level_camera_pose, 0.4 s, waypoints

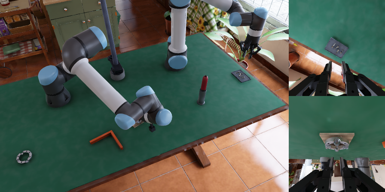R -72 988 850, -47 63 63, -80 0 -60, 16. L 620 887 1235, 0 100 0, -80 0 60, 26. Camera 1825, -3 71 71, 100 4 0
R482747463453563563420500440016 L655722559500600500420500560026

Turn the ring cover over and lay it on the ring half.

R479747458456565562421504439020 L649721558499600498420500560030
